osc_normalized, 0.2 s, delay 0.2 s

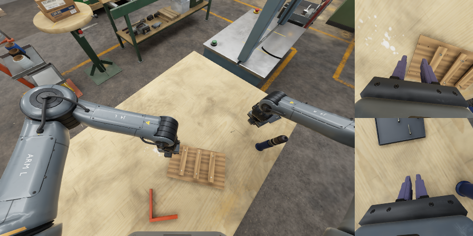R 527 -479 47, 18 -39 -90, -90 -43 0, 14. L 339 37 81, -1 -1 -100, -9 -100 1, 38. Base. Head 0 64. Camera 222 0 722, 44 0 -90, 0 -100 0

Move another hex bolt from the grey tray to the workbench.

[0.097, -0.243, 0.005, 0.001, 0.004, 0.011, 0.70, 0.000, 0.000, 0.000, 0.000, 0.000, 0.000, 0.20, 0.000, 0.000, 0.000, 0.000, 0.000]
